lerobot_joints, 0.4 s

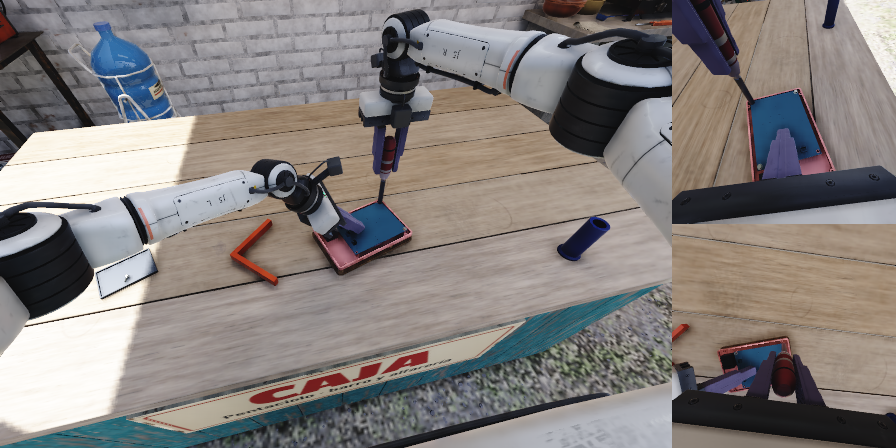R joints 94 19 -102 43 -80 85 23, 634 -228 151, 1 -1 -100, 0 -100 1, 30. L joints 74 5 -96 60 -79 40 -34, 553 -148 50, 12 -63 -77, -98 -19 0, 0. Torso joints 348. Base. Camera 144 -15 554, 64 -13 -76, -20 -98 0
{"right_j1.pos": 94.0, "right_j2.pos": 19.0, "right_j3.pos": -102.3, "right_j4.pos": 42.5, "right_j5.pos": -79.9, "right_j6.pos": 85.1, "right_j7.pos": 22.9, "right_grip.pos": 23, "left_j1.pos": 74.0, "left_j2.pos": 4.5, "left_j3.pos": -96.1, "left_j4.pos": 59.5, "left_j5.pos": -78.8, "left_j6.pos": 39.8, "left_j7.pos": -33.9, "left_grip.pos": 0, "t1.pos": 348.0, "forward.pos": 0.0, "left.pos": 0.0, "turn_left.pos": 0.0}

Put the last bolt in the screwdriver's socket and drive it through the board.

{"right_j1.pos": 93.9, "right_j2.pos": 19.2, "right_j3.pos": -102.1, "right_j4.pos": 42.6, "right_j5.pos": -79.6, "right_j6.pos": 85.0, "right_j7.pos": 22.7, "right_grip.pos": 0, "left_j1.pos": 73.8, "left_j2.pos": 4.3, "left_j3.pos": -96.1, "left_j4.pos": 59.1, "left_j5.pos": -78.6, "left_j6.pos": 40.0, "left_j7.pos": -34.2, "left_grip.pos": 0, "t1.pos": 347.5, "forward.pos": 0.0, "left.pos": 0.0, "turn_left.pos": 0.0}
